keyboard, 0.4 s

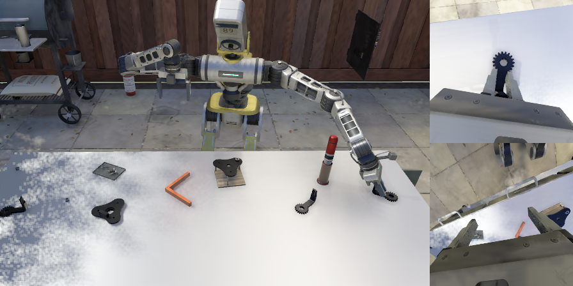R -168 666 1284, 0 100 -1, 99 0 -16, 110. L 657 905 960, 52 82 -25, -43 0 -90, 20. Base. Camera 1685, 0 58 82, 100 -1 0

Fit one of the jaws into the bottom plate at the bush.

L> a1 r31 s1 x20
